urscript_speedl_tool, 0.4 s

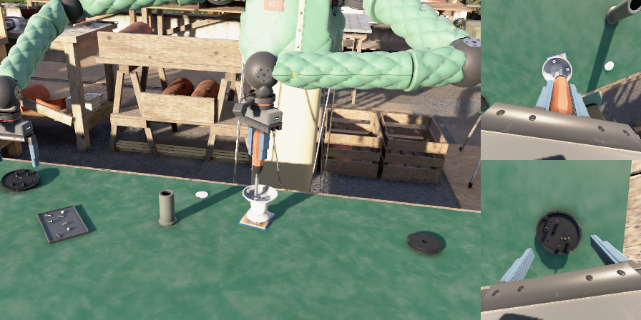R -640 593 1230, 1 100 0, -98 1 19, 110. L 57 472 1061, -1 100 -1, -64 0 77, 29. Base. Camera 668, 1 42 91, 100 -3 0

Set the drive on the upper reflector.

speedl(in_tool([0.000, 0.000, 0.000, 0.00, 0.00, 0.00]), a=5) # right
rq_move(1) # right
speedl(in_tool([0.003, -0.037, 0.003, -0.29, -0.01, 0.01]), a=5) # left
rq_move(255) # left
set_base([0.000, 0.000, 0.000])
